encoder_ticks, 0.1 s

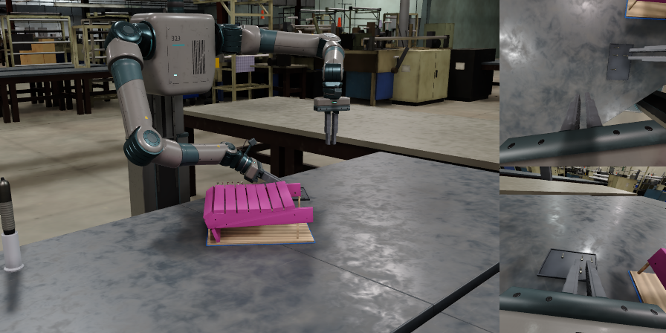R joints 41 18 -99 104 -18 -46 -108, 489 159 37, 56 66 -51, 76 -65 0, 15. L joints 82 65 -99 116 79 -76 23, 505 379 180, 0 0 -100, -48 -88 0, 12. Torso joints 808. Base. Camera 1766 -1171 582, -72 65 -24, 67 74 -1
2517,2252,924,3226,1848,1522,817,15,2977,2791,917,3364,2950,1183,2315,12,808,0,0,2048

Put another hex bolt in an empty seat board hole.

2511,2251,925,3216,1839,1530,822,15,2977,2791,917,3364,2950,1183,2315,12,808,0,0,2048
